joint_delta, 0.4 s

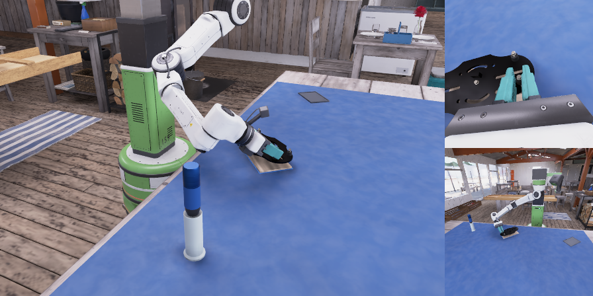R joints 111 65 -103 72 -53 70 -100, 644 -369 63, 56 59 -58, 72 -69 0, 16. Torso joints 385. Base. Camera 891 -1287 557, -37 81 -46, 91 42 0

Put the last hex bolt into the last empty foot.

R503501500500500502499497
